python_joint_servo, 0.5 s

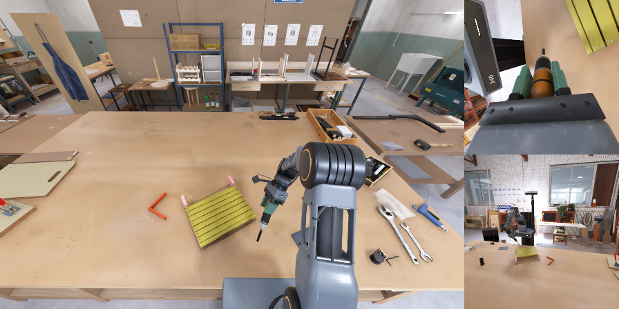R joints 7 35 106 22 70 66, 424 22 989, -43 40 -81, 90 16 -40, 35. Torso joints 583. Base. Camera 25 167 1620, 76 1 -65, 1 -100 0
arm.servo_j([0.121, 0.615, 1.853, 0.383, 1.228, 1.149])
arm.gripper.move(0.035)
torso.move(0.583)
base.move(0.000, 0.000, 0.000)

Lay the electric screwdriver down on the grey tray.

arm.servo_j([0.414, 0.769, 1.768, 0.409, 1.357, 0.698])
arm.gripper.move(0.024)
